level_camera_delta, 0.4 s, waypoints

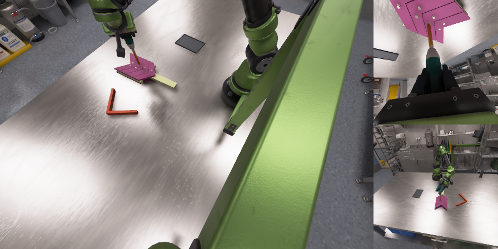R -240 346 551, -16 71 69, -97 1 -24, 35. Camera 1282, 0 92 40, 100 0 0

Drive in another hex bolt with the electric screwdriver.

R499508499499500501467
